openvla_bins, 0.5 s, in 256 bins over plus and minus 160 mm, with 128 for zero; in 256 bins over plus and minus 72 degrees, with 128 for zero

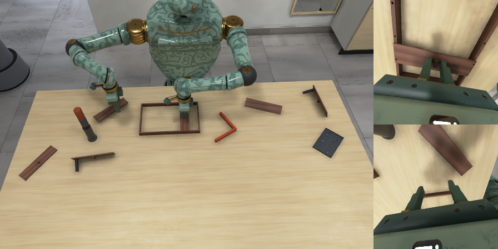R -342 -98 1387, 5 55 83, -13 -82 55, 60. L -12 -54 1447, 1 58 82, -4 -82 58, 22. Base. Camera 1190, -1 -58 -82

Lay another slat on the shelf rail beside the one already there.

66 122 148 140 124 73 163 145 114 111 128 128 128 50 128 128 128
